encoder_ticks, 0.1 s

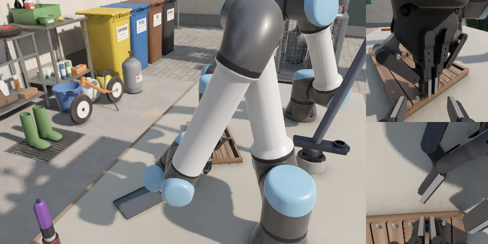R joints 49 28 101 129 90 -64, 356 126 812, -1 1 -100, 92 39 0, 5. L joints -19 15 142 103 35 30, 369 176 811, -18 -92 -34, -98 19 0, 54. Camera 72 1046 1454, 34 -82 -47, -93 -38 -2
2605,2367,3197,3520,3067,1317,5,1831,2223,3658,3217,2450,2394,54

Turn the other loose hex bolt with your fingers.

2605,2367,3196,3519,3067,1317,0,1831,2223,3658,3217,2450,2394,54
